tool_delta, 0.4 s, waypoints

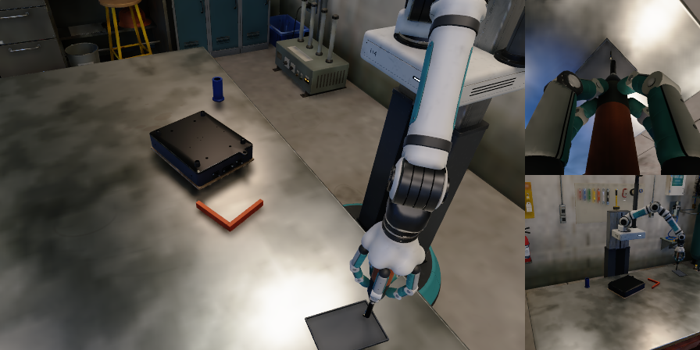R 237 630 426, 0 100 0, 16 0 -99, 30, tips 0 -22 146, 21 -7 145, 14 19 146, -14 20 146, -22 -7 146. Base. Camera 773, 2 65 76, 100 -2 0

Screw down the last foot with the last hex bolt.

R502495502500500500485t498520489i475509484m480475480r518471478l532515476 B500500500
